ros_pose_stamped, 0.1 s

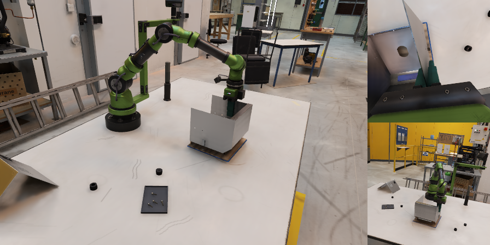R 489 148 128, 1 3 -100, 10 99 3, 5. Camera 752 -830 563, -40 80 -45, 88 47 5
pose: {position: {x: 0.4893, y: 0.1481, z: 0.1279}, orientation: {x: 0.052, y: 0.999, z: 0.015, w: 0.004}}
gripper: {position: 0.0051}

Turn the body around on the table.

pose: {position: {x: 0.4712, y: 0.1476, z: 0.1308}, orientation: {x: -0.031, y: 1.000, z: 0.005, w: 0.001}}
gripper: {position: 0.0003}
